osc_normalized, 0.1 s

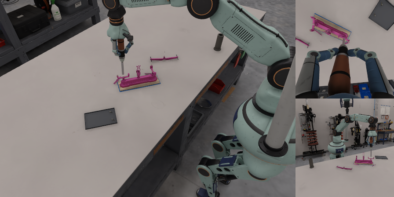R 623 165 228, 2 -2 -100, 67 75 0, 22, tips 0 -25 144, 14 7 142, -14 7 142. Base. Camera -13 787 836, 42 -55 -73, -80 -60 -1

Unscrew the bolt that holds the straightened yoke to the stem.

[0.003, 0.004, -0.001, 0.005, -0.005, -0.195, 0.90, 0.000, 0.000, 0.000, 0.000, 0.000, 0.000, 0.000, 0.000, 0.000, 0.000, 0.000, 0.000]
